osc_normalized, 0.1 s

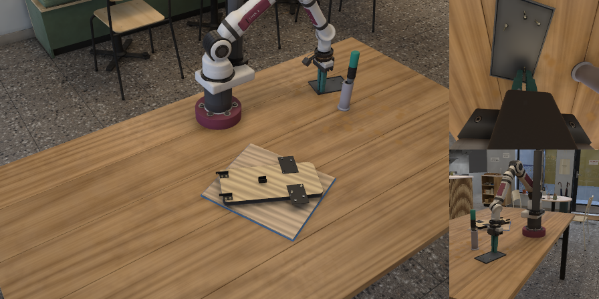R 90 426 16, 1 8 -100, 99 -15 0, 7. Camera 1183 -754 1045, -63 42 -65, 55 83 0

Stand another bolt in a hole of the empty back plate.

[0.000, 0.000, 0.000, 0.000, 0.000, 0.000, 1.00]
